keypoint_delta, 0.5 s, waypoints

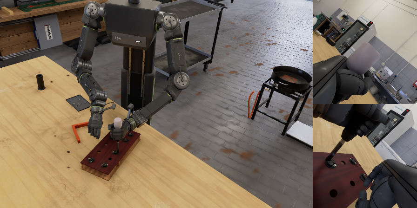R -205 938 1035, 0 97 -26, 4 -26 -97, 3, tips 15 29 90, 15 51 92, 6 37 62, -8 34 55, -18 33 50. L -157 837 974, -95 -6 -29, -30 12 95, 0, tips 30 -53 87, 17 -30 59, 5 -29 59, -8 -25 55, -18 -25 53. Base. Camera 1787, 4 57 82, 100 -8 0

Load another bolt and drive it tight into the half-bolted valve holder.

R500500499500499497500502505t500500500i500500500m500500499r500500500l500500499 L500507501500498500500498500t499498499i501491489m500492489r499491488l500491485 B500500500
